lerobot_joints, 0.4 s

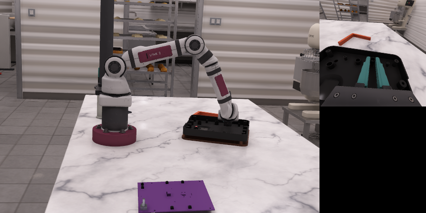R joints 8 66 89 64 78 4, 488 154 50, 25 89 -39, 96 -26 2, 15. Camera -8 -1574 498, 11 97 -22, 99 -10 5
{"j1.pos": 8.4, "j2.pos": 66.0, "j3.pos": 88.9, "j4.pos": 64.4, "j5.pos": 78.3, "j6.pos": 4.3, "grip.pos": 19}

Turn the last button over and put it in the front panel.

{"j1.pos": 8.0, "j2.pos": 66.0, "j3.pos": 88.8, "j4.pos": 64.5, "j5.pos": 76.3, "j6.pos": 5.7, "grip.pos": 12}
